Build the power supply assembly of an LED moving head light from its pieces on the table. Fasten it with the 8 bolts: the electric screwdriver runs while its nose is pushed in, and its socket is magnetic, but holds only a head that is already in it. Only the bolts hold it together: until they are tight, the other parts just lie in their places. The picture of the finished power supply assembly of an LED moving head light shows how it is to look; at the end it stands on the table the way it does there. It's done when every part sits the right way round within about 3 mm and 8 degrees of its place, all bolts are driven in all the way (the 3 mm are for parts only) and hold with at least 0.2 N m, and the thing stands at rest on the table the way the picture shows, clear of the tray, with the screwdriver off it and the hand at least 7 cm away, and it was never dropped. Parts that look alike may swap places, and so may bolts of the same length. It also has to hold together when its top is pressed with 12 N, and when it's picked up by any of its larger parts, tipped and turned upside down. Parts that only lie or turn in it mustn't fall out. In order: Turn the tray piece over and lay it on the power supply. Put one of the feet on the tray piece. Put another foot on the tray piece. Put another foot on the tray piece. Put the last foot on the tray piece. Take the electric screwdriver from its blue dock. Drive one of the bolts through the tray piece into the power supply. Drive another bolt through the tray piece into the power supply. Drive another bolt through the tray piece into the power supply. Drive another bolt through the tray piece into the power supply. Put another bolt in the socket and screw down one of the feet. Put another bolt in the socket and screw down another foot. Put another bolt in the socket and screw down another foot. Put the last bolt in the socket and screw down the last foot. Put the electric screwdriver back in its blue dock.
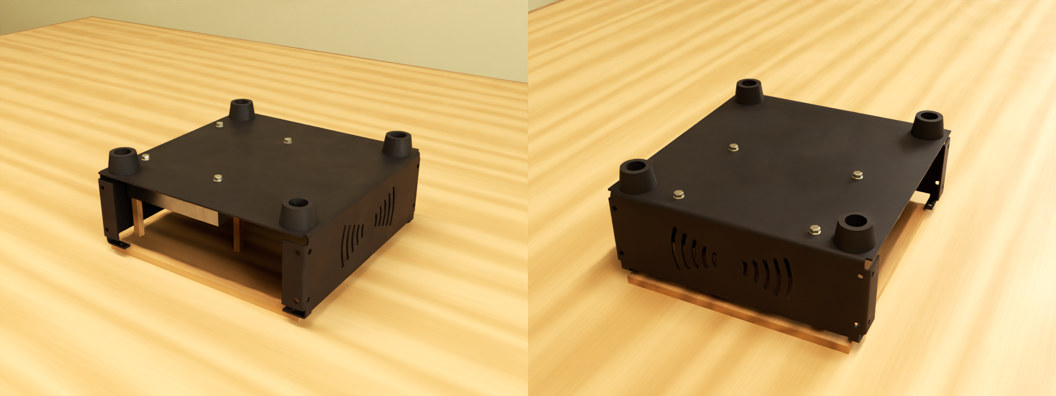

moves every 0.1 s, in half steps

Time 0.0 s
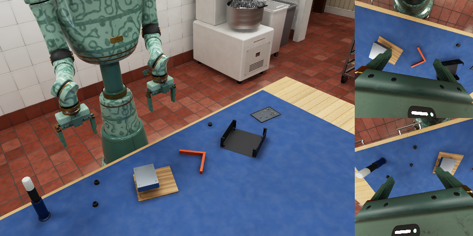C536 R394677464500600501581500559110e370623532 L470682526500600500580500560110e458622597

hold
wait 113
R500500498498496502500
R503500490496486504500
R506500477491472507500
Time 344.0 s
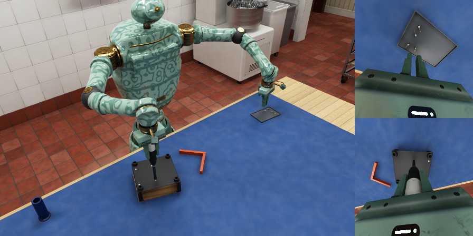C536 R462698459500600500415500448030e403653500 L611742606499600500436499423012e576656661

R498504498
R500502498
R502500500
R502502500
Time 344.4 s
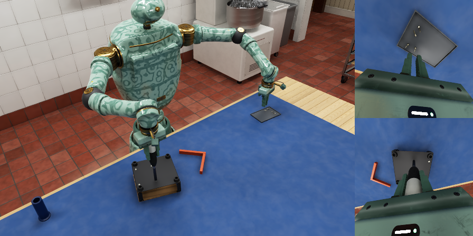C536 R462699458500600500414500448030e404654500 L611742606499600500436499423012e576656661

R502502500
R502504502
R500506504
hold
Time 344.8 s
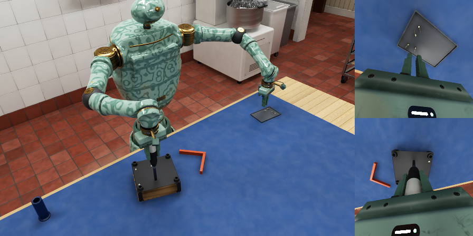C536 R463699459500600499414499448030e404654500 L611742606499600500436499424012e576656661

R498504504
R496504502
hold
R498504498
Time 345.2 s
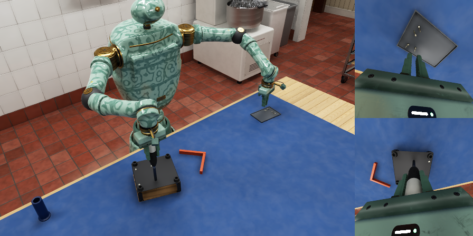C536 R462699459500600499414500448030e403654500 L611742606499600500436499423012e576656661

hold
hold
hold
hold
Re504522504
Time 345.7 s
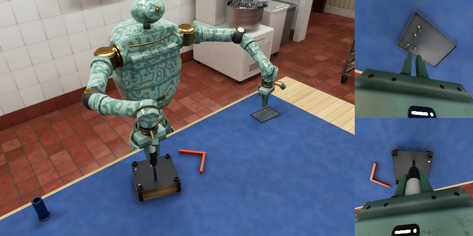C536 R462699459500600500414500448030e403654500 L611742606499600500436499424012e576656661

hold
R498506500
R498508500
hold
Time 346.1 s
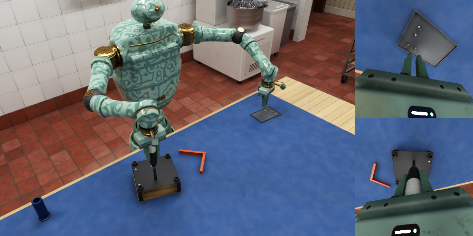C536 R462699459500600500414500448030e404657500 L611742606499600500436499424012e576656661

R498508500
R498510500
hold
hold
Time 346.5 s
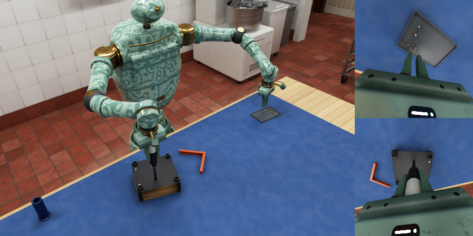C536 R462700459500600500414500448030e404657500 L611742606499600500436499424012e576656661

R498510500
hold
hold
R498510500
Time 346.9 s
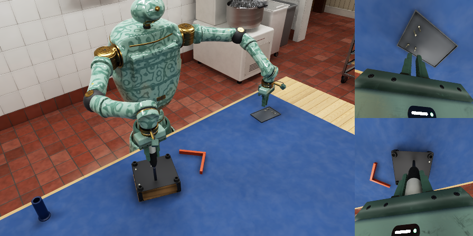C536 R462700459500600500414500448030e404657500 L611742606499600500436499424012e576656661

hold
hold
R498510500
hold
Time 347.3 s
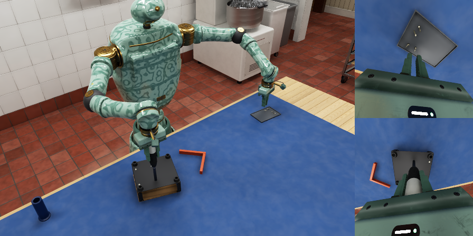C536 R462700459500600500414500448030e404657500 L611742606499600500436499424012e576656661

hold
R498510500
R498512500
hold
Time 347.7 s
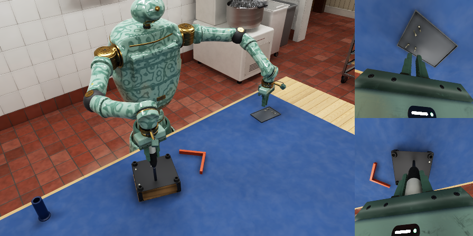C536 R462700459500600500414500448030e404657500 L611742606499600500436499424012e576656661

hold
R498510500
hold
hold
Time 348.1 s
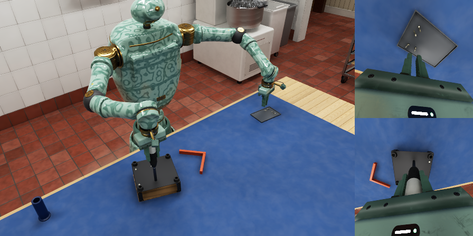C536 R462700459500600500414500448030e404657500 L611742606499600500436499424012e576656661

R498510500
hold
R500512500
hold
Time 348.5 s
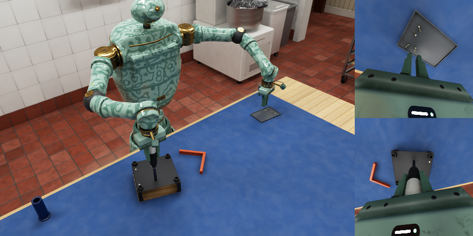C536 R462701459500600500414500448030e404657500 L611742606500600500436499424012e576656661

R498510500
R498510500
hold
hold
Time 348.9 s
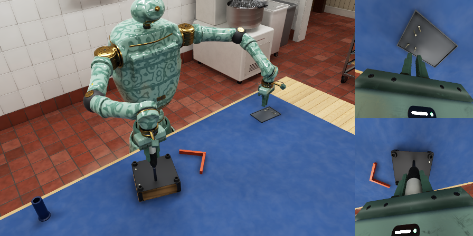C536 R462701459500600500414500448030e404658500 L611742606499600500436499424012e576656661

hold
R498512500
hold
hold
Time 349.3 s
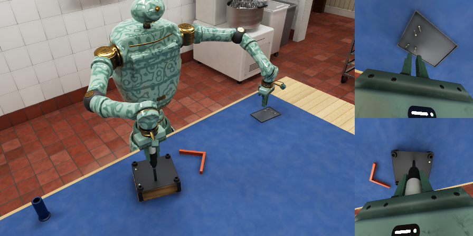C536 R462701459500600500414500448030e404658500 L611742606499600499436499424012e576656661

R498510500
hold
hold
R498510500
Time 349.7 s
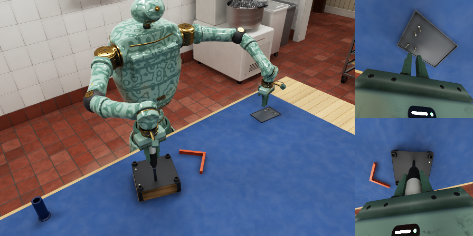C536 R462701459500600500414500448030e404658500 L611742606499600500436499424012e576656661

hold
hold
R500512500
hold
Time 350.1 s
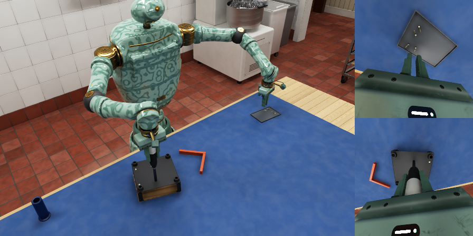C536 R462701459500600500414500448030e404658500 L611742606500600499436499424012e576656661

hold
R498510500
hold
hold
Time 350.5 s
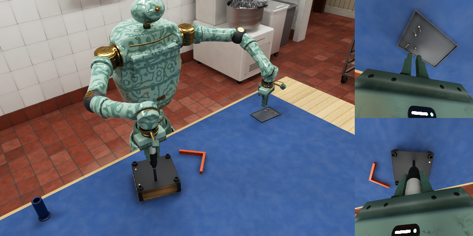C536 R462701459500600500415500448030e404658500 L611742606499600500436499424012e576656661

hold
hold
Re506524505
hold
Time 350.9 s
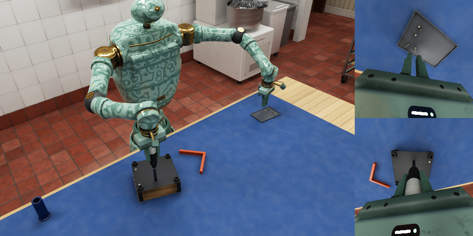C536 R462701459500600500415500448030e405659500 L611742606499600500436499423012e576656661

hold
hold
hold
hold
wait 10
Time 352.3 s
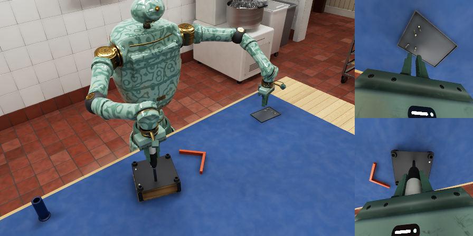C536 R462701459500600500414500448030e405660501 L611742606499600500436499424012e576656661

hold
hold
hold
hold
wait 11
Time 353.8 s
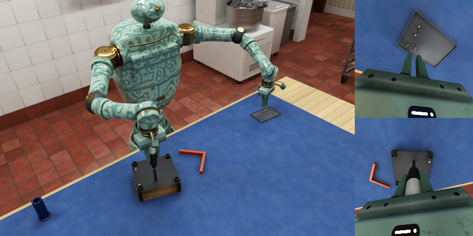C536 R462701459500600500414500448030e405660501 L611742606499600500436499424012e576656661

hold
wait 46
L500500498
L500502498
L502506496
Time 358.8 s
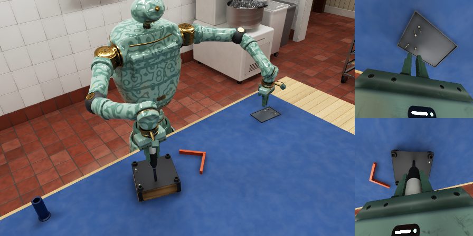C536 R462701459500600500414500448030e405660501 L611742606499600500436499423012e576656661

L505510492
L509512489
L513516487
L514522485
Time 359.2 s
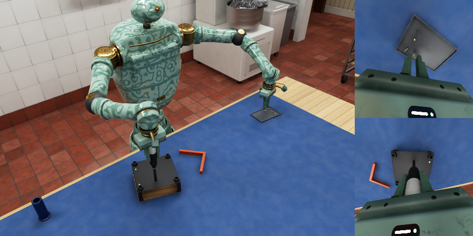C536 R462701459500600500414500448030e405660501 L613745604499600500436499423012e576658657

L511526487
L507524489
L505518494
L502510498
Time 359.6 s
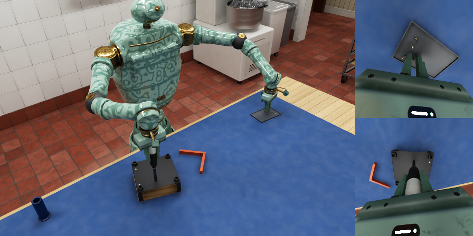C536 R462701459500600500414500448030e405660501 L615750602499600500436499423012e576661653

hold
L498502500
hold
hold
L498502500500500502488
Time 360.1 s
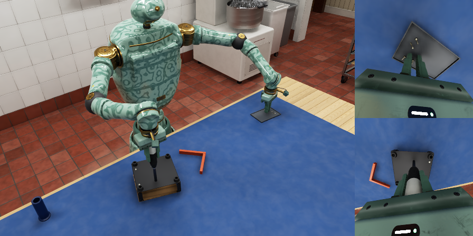C536 R462701459500600500414500448030e405660501 L615750602500600500436499423012e576661653

hold
L498502500500500500500
hold
hold
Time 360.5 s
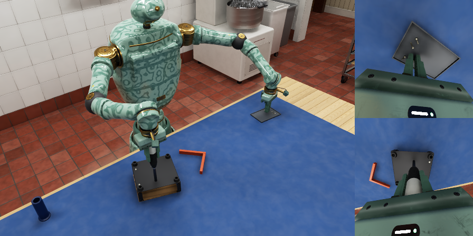C536 R462701459500600500414500448030e405660501 L615750602499600499436499423006e576661653

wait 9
L498502498
L496502496
L495502491
L493500487
L492500483
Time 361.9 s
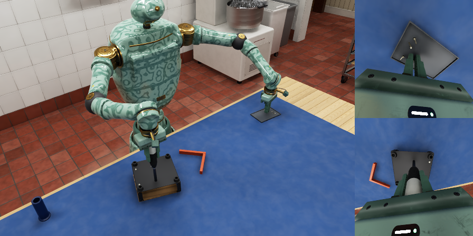C536 R462701459500600500414500448030e405660501 L614750600499600500436499424006e576661652

L492500481
L494498483
L495498489
L497498494
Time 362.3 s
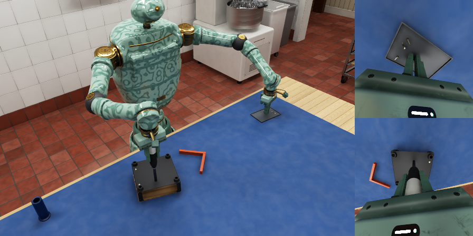C536 R462701459500600500414500448030e405660501 L613750597499600499436499423006e576661650

L499498494500500500514
L500500496500500500505
hold
hold
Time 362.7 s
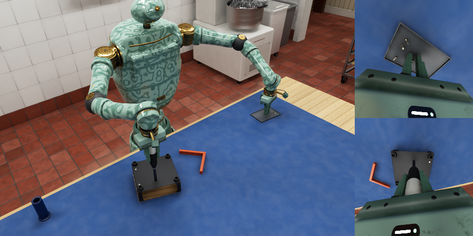C536 R462701459500600500414500448030e405660501 L613750597499600499436499423011e576661649

L498498500
L498494500
L500490500
L498486500
